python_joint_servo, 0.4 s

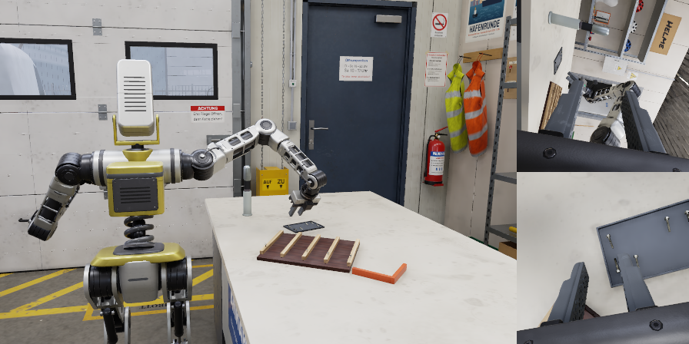R joints 136 56 88 95 -103 -91 21, 109 -600 844, 62 18 -76, 24 -97 -4, 32. L joints 22 29 -10 111 -65 71 35, 399 73 971, 0 -100 0, 0 0 100, 40. Torso joints 308. Base. Camera -1454 -124 1301, 96 -20 -17, -20 -98 0
right.servo_j([2.370, 0.975, 1.542, 1.653, -1.791, -1.589, 0.358])
right.gripper.move(0.032)
left.servo_j([0.380, 0.514, -0.183, 1.930, -1.132, 1.246, 0.619])
left.gripper.move(0.040)
torso.move(0.308)
base.move(0.000, 0.000, 0.000)

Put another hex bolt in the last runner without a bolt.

right.servo_j([2.394, 1.086, 1.623, 1.553, -1.768, -1.566, 0.314])
left.servo_j([0.380, 0.514, -0.183, 1.931, -1.132, 1.245, 0.620])
